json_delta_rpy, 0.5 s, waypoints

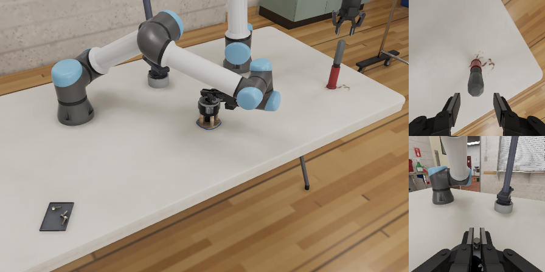R 378 30 137, -87 -46 -17, -47 88 -1, 9. L 454 686 282, 1 0 -100, 61 80 0, 50. Camera 1531 -727 985, -66 43 -61, 54 84 1

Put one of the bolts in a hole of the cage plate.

{"right": {"position": {"x": 0.4, "y": 0.9, "z": -3.1}, "rotation": {"roll": -0.2, "pitch": 0.2, "yaw": 0.3}, "grip": 0.27}, "left": {"position": {"x": 0.1, "y": -0.1, "z": 0.0}}}
